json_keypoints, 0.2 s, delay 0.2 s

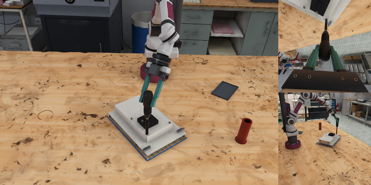R 550 -41 238, 49 -29 -82, 50 87 0, 36. Camera 1276 -46 815, -80 -3 -60, -4 100 0
{"arm": {"points": [491.2, -7.1, 336.9, 536.1, -65.9, 238.3, 564.3, -17.1, 238.2]}}

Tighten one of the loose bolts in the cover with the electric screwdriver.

{"arm": {"points": [491.7, -7.0, 332.6, 539.1, -61.5, 233.9, 562.4, -21.3, 233.8]}}
